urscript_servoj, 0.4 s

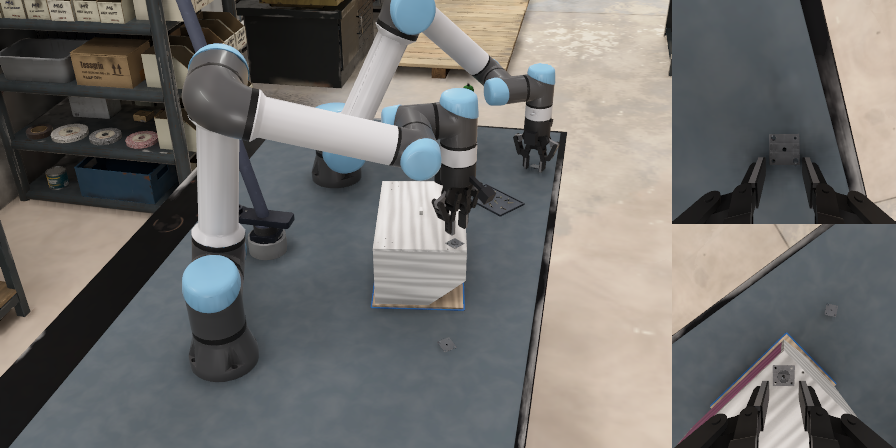R joints 20 7 101 108 90 54, 510 -115 222, 0 0 -100, -56 -83 0, 32. L joints -28 27 107 134 90 45, 629 567 26, 0 0 -100, 95 -30 0, 39. Camera 736 -1582 1143, -28 80 -53, 95 29 -6
servoj([0.3489, 0.1284, 1.7600, 1.8886, 1.5724, 0.9433]) # right
rq_move(160) # right
servoj([-0.4825, 0.4742, 1.8735, 2.3438, 1.5678, 0.7812]) # left
rq_move(138) # left

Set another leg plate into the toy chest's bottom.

rq_move(159) # right
rq_move(165) # left
